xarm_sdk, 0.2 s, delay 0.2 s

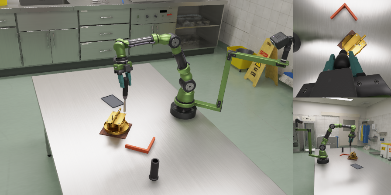R 311 -281 281, 12 25 -96, 89 -46 -1, 38. Camera 1715 333 1079, -82 -28 -50, -36 93 7
arm.set_servo_cartesian([310.8, -281.0, 281.2, -179.7, -16.3, 62.4])
arm.set_gripper_position(341)

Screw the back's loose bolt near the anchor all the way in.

arm.set_servo_cartesian([313.0, -280.9, 278.2, -179.7, -16.3, 62.4])
arm.set_gripper_position(0)
